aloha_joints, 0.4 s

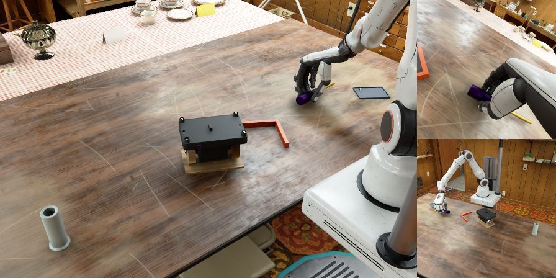R joints 41 24 115 47 48 -106, 543 -214 36, -3 21 -98, 98 17 0, 28, tips 21 40 177, 30 89 178, 6 88 178, -17 86 172, -39 86 155. Torso joints 428. Camera -271 785 766, 66 -46 -60, -58 -82 0
[0.713, 0.410, 2.006, 0.829, 0.842, -1.858, 0.20, 0.021, 0.040, 0.177, 0.030, 0.089, 0.178, 0.006, 0.088, 0.178, -0.017, 0.086, 0.172, -0.039, 0.086, 0.155, 0.428]

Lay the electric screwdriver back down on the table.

[0.713, 0.426, 2.002, 0.838, 0.839, -1.898, 0.10, 0.022, 0.075, 0.165, 0.029, 0.067, 0.170, 0.006, 0.081, 0.175, -0.017, 0.080, 0.170, -0.039, 0.086, 0.155, 0.428]
